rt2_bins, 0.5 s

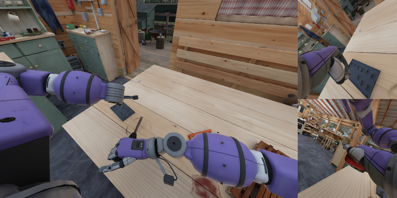R 186 204 94, -41 43 -81, -35 75 57, 0, tips 67 94 79, 21 46 85, 5 41 79, -11 38 72. L 401 421 80, -2 17 -98, -64 -76 -12, 0, tips 18 -41 106, 19 -53 108, 7 -45 63, -10 -43 56. Base. Head 35 44. Camera 167 47 509, 59 42 -69, 58 -82 0

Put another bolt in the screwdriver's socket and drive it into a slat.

0 128 128 128 128 128 128 255 128 128 128 128 128 128 128 128 128 128 128 128 137 100 141 121 148 38 255 128 128 128 128 128 128 128 128 128 128 128 128 128 128 128 128 128
